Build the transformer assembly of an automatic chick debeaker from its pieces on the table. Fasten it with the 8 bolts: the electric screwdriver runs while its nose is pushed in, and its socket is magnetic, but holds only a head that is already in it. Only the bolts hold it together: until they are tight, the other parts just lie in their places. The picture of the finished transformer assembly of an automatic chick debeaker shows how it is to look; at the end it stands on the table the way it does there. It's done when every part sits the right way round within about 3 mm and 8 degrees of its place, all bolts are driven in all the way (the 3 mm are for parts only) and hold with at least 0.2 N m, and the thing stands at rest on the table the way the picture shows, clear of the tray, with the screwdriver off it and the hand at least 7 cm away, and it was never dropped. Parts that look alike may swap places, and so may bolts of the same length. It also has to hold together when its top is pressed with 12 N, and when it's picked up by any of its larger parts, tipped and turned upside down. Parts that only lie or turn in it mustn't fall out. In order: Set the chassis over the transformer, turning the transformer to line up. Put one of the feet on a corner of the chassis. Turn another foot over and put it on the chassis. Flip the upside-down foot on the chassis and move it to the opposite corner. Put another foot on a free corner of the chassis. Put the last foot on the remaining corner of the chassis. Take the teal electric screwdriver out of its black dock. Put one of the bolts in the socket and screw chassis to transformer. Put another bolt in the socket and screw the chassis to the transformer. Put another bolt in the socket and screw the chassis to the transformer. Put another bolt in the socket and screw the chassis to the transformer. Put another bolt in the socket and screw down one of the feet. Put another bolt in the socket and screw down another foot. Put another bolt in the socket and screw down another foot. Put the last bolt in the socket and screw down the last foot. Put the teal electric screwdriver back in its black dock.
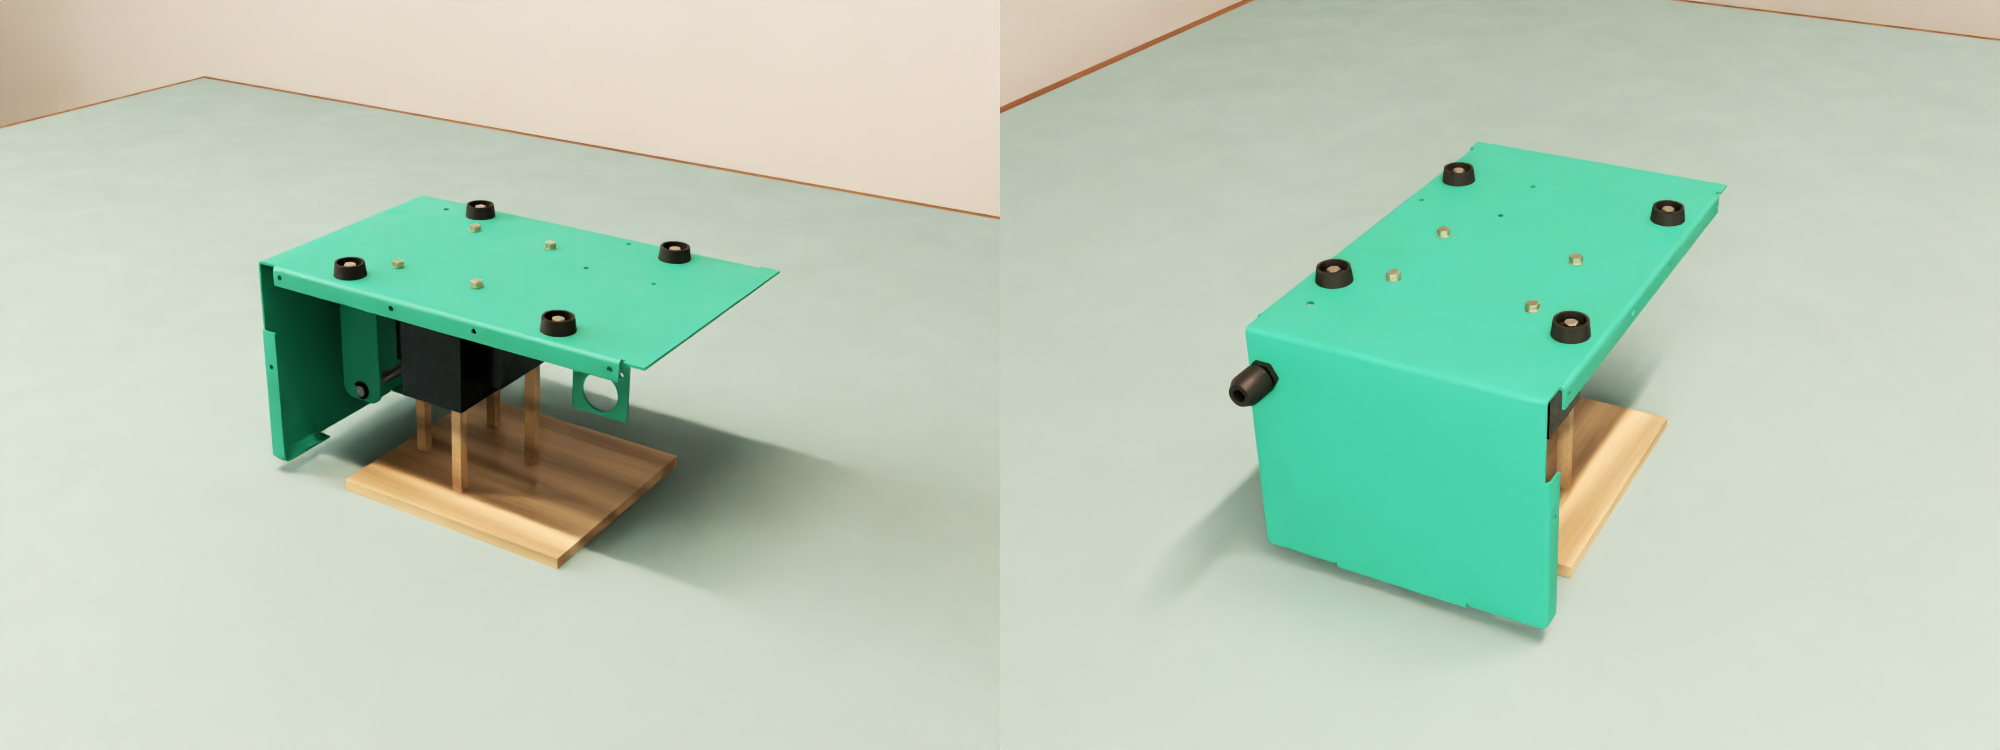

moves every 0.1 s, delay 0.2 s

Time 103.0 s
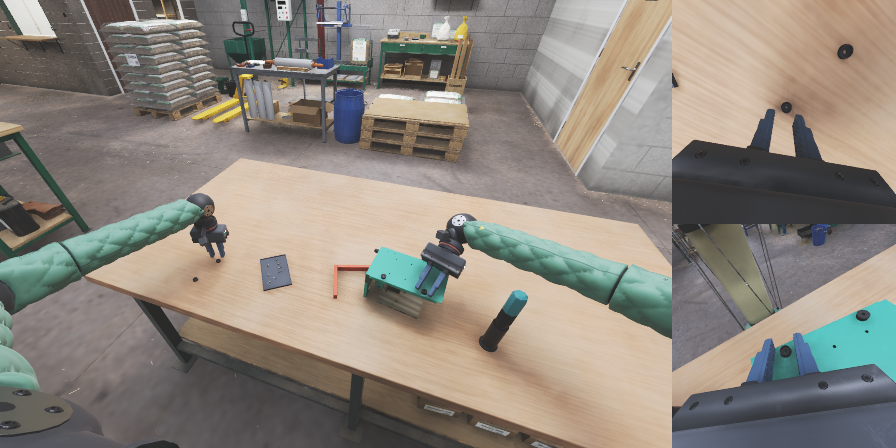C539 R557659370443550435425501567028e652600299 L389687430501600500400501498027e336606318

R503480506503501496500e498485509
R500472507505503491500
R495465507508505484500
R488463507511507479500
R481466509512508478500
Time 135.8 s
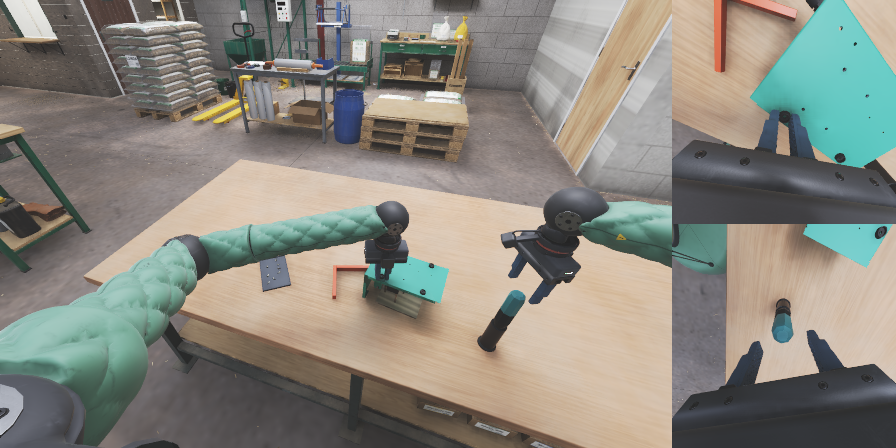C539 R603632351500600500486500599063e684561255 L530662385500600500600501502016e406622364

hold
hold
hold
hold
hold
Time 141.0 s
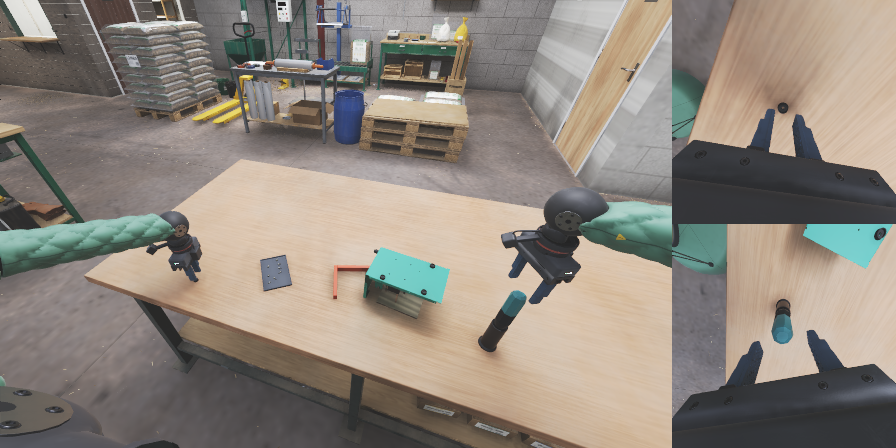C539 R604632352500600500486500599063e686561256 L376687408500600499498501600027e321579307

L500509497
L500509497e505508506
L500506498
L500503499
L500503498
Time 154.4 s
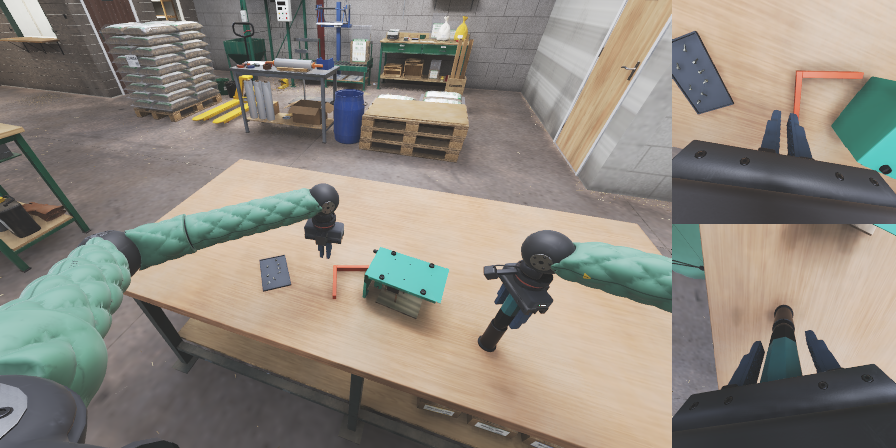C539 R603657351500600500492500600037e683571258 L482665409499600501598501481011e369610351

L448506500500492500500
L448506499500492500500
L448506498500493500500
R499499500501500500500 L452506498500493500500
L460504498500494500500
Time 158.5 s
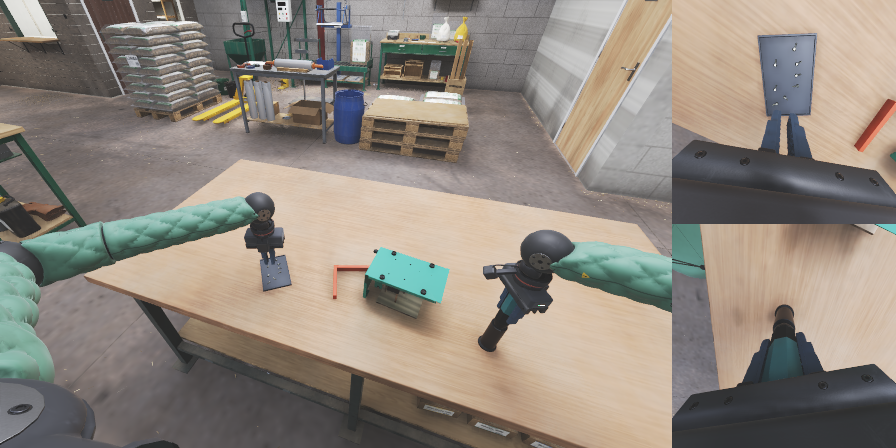C539 R604657351500600499492501600034e683570258 L443671409499600500600501508011e343599333

R499468499 L502506508500462500500
R500466499 L502507510501458500500e513513508
R500465500 L503507512501456500500
R500465500 L503507512500456500500
R497466501500501500500 L502507512500456500500
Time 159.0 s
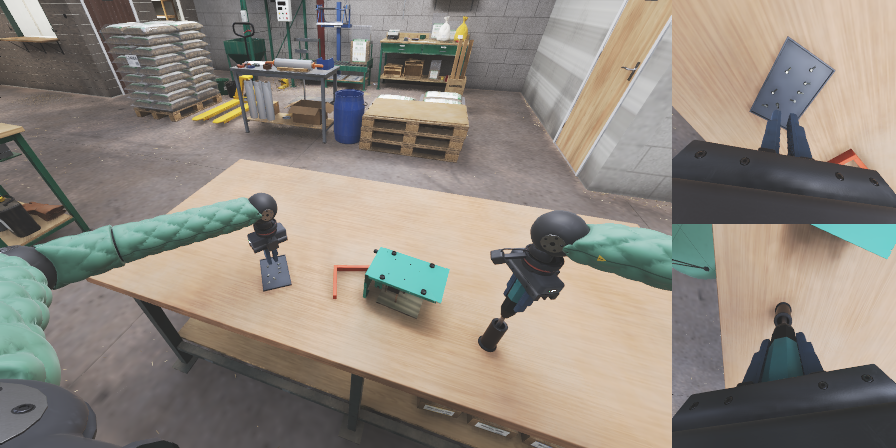C539 R603641352500600500492500600034e684565257 L444675414500600500572501569011e346604334

R492469503 L502508512500455500500
R482475509500502500500e491491524 L502507512501455500500
R471480516500504500500 L502508512500455501500e516516507
R461484522500506500500e481495546 L502508512500455500500
R457488523500506500500 L503510511500455500500
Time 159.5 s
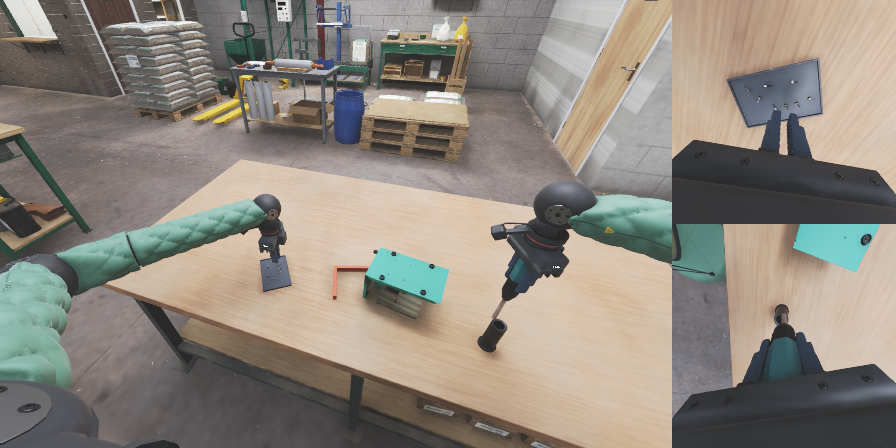C539 R596629356500600500495500600034e682561264 L445680421500600499498501600011e352612336

R456485524501506500500 L502505512501459500500
R456489523501507500500 L503510508500465500500
R457488524500507500500e470497548 L501508505500474501500
R456487526500507500500 L502507502501485501500e511513504
R456487526501506500500e466496546 L501504500501494500500
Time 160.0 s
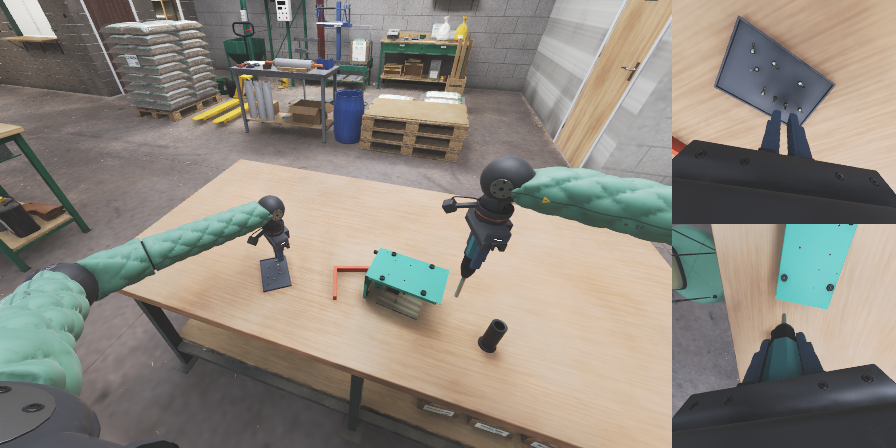C539 R573624369501600499508501600034e669560287 L446687426500600499435501576011e358619336

R455488526501506500500
R456484527501506500500
R457488525500507501500
R457487525500507501500
R457487525501506500500e458496537 L501498499
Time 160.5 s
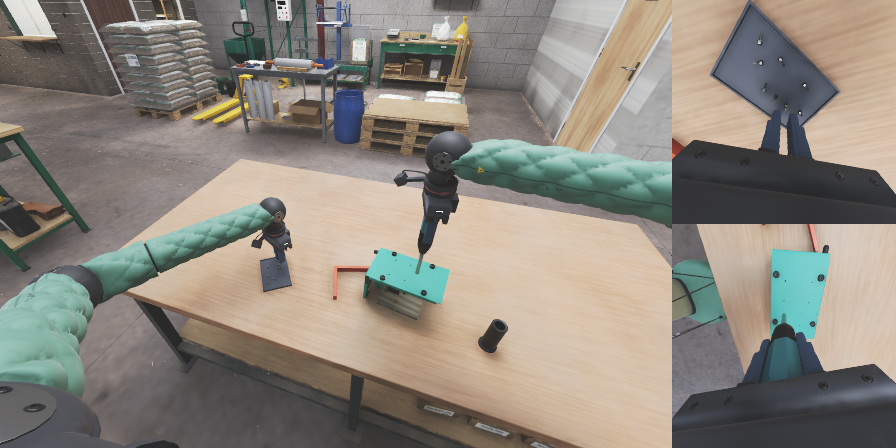C539 R549617383500600499520501598034e651556309 L447687426500600499431501572011e358619335

R456488524501506500500 Le507506504
R461489521501506500500e460497530
R469496516500505500500 Le506508504
R481499511501503500500e476501516
R491509503
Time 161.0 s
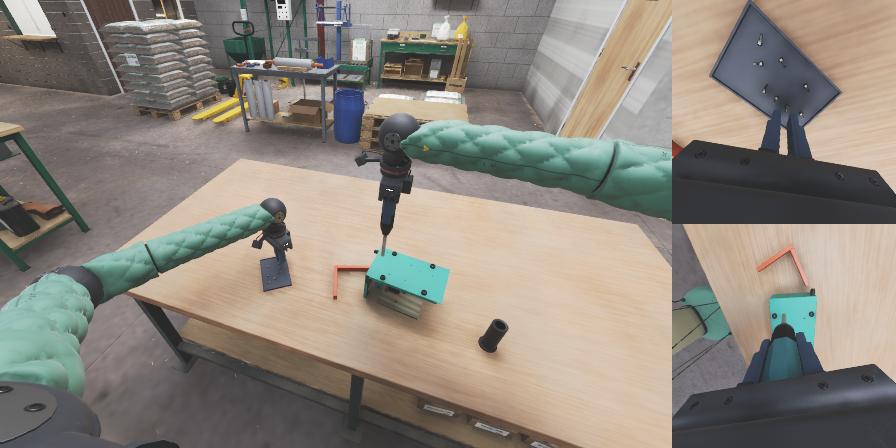C539 R528613396501600499530501595034e632554324 L447688426500600500431501573011e359619335

R498504501
R501503498
R501501498
hold
hold
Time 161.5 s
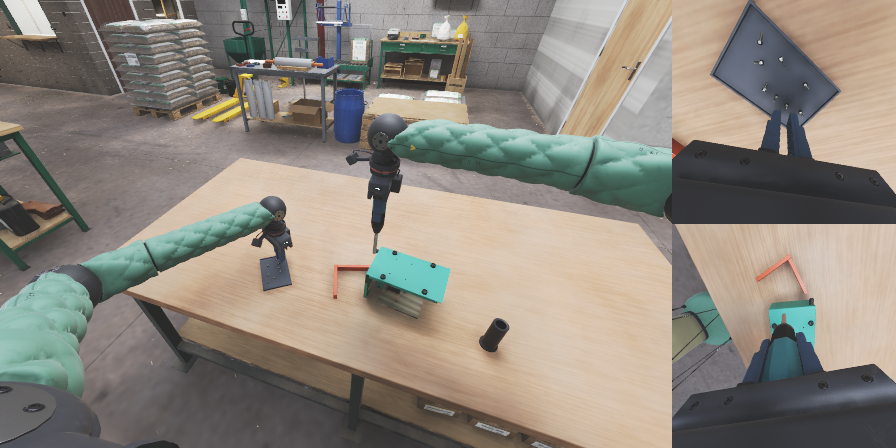C539 R525615397500600500531500595034e630554326 L447686426500600500431500573011e358619336

hold
L500498499
hold
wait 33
L501500499
L501502499
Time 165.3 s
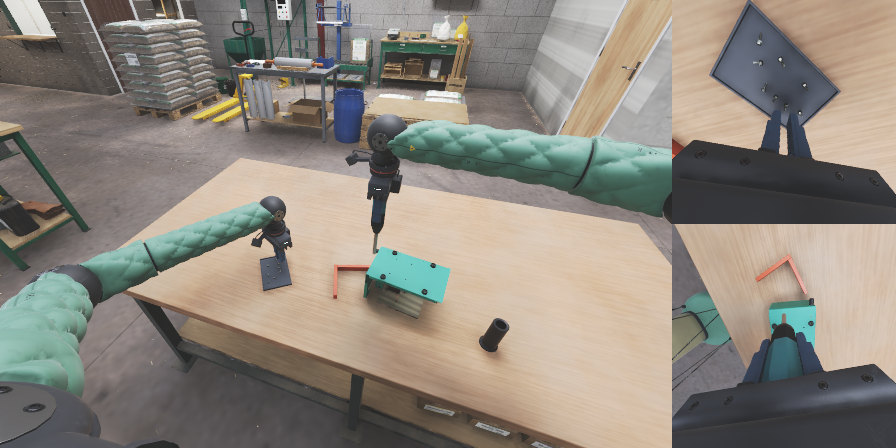C539 R525615397501600500531500595034e630554326 L447686426500600500431501573011e358619335

L501504499
L500507499500501500500
L500508499
L501506499
L501503498
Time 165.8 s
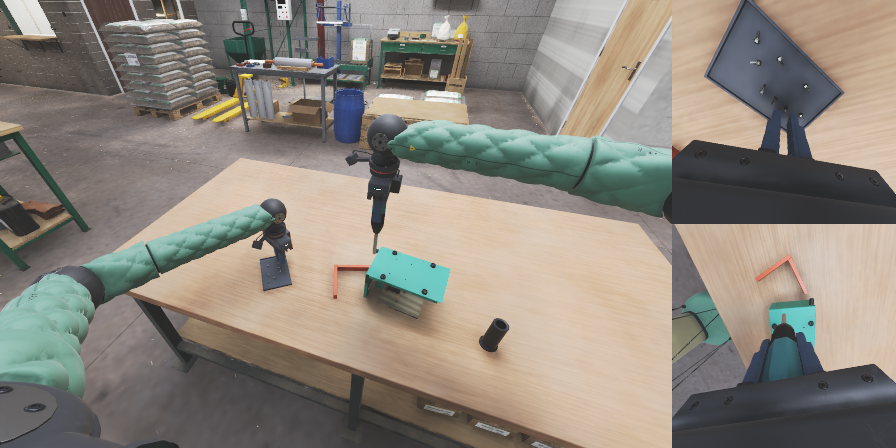C539 R525615397501600500531500595034e630554326 L447690426500600499432501573011e359620335

L501501498
L500500499
L501499499501500500497
hold
hold
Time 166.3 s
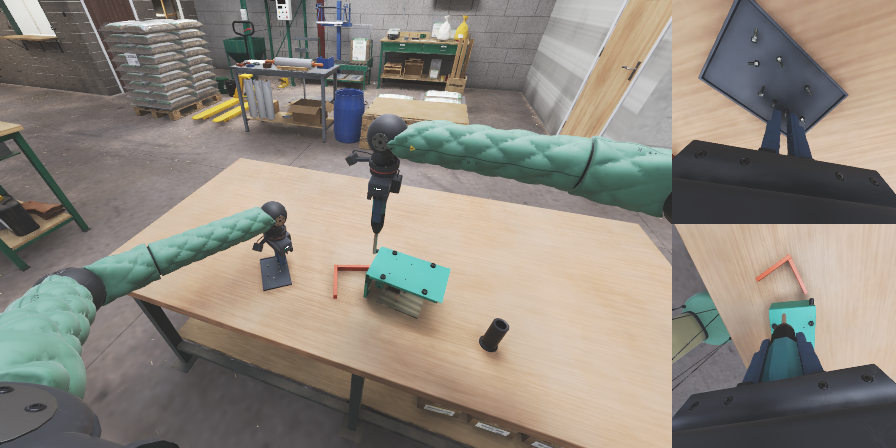C539 R525615397501600500531500595034e630554326 L447691426500600500432500573011e359621335

hold
L500499499500500500497
hold
hold
hold
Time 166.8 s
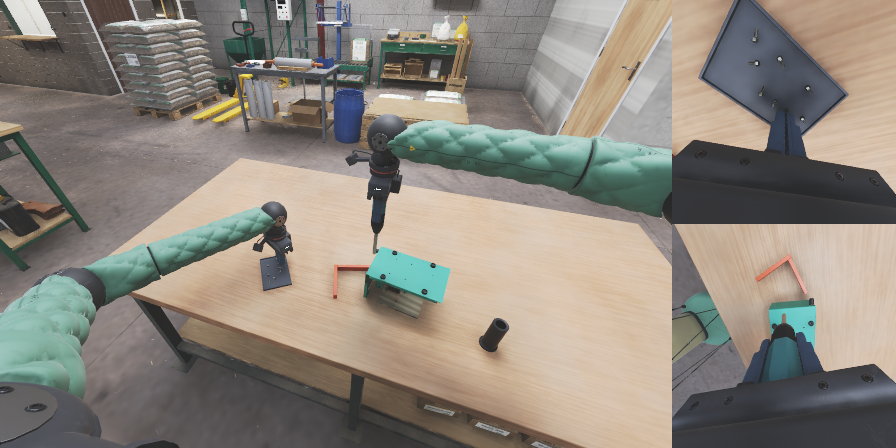C539 R525615397501600500531500595034e630554326 L447691426500600500432500573002e359621335

hold
L500499499500500500508
hold
hold
hold
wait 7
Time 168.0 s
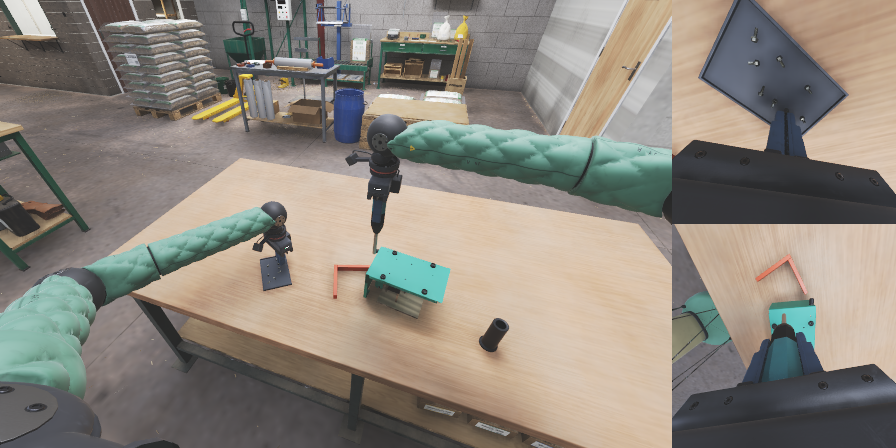C539 R525615397501600500531500595034e630554326 L447691426501600500432501573002e359621335

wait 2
L500496499
R501495499 L501492499
R501494498 L505485497503505500500
R501495497 L511480494506511500500
R501498496500501501500 L521479489510520499500
R502501497 L530481486515529499500
R502502498501500501500 L537483484519535500500
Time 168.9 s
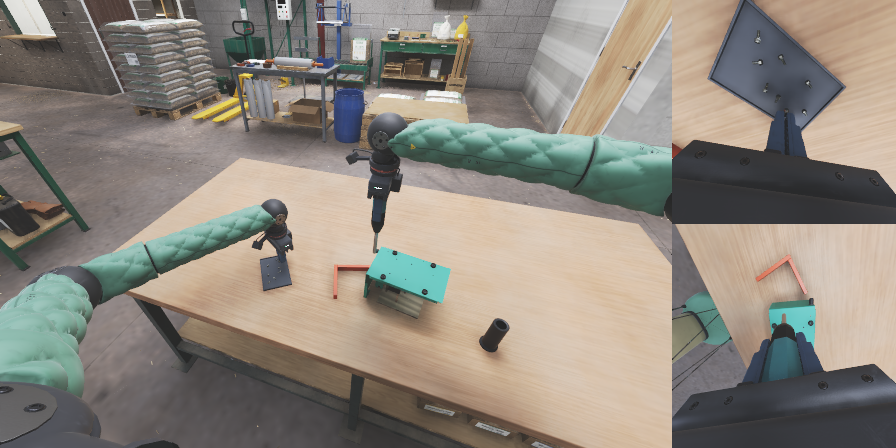C539 R525614397500600500531500595034e630554325 L450685424501600505440496580002e357618334

L539485484520536502500
L540486483521536504500
L540485482522537506500e503498503
L540484481523536509500
L540483481525534512500
